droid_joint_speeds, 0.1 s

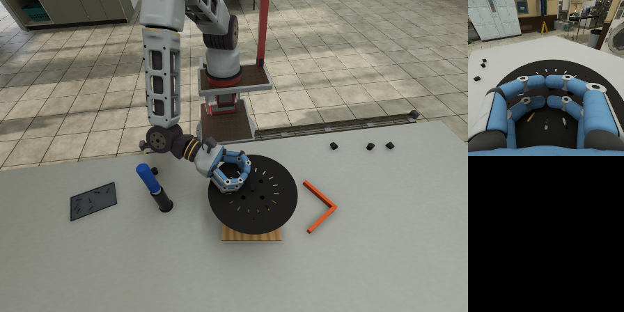R joints 21 47 104 89 72 -58, 932 5 183, 48 83 -29, 86 -50 -1, 0, tips 18 -8 129, 18 7 128, -18 9 130, -18 -9 130. Torso joints 380. Base. Camera 1235 -56 672, -62 6 -78, 13 99 -3

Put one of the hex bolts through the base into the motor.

[0.00, 0.00, 0.00, 0.00, 0.00, 0.00, 0.98, 0.000, -0.015, 0.011, 0.000, 0.033, 0.010, 0.000, 0.030, 0.010, 0.000, -0.029, 0.009, 0.000, 0.000, 0.000, 0.00]
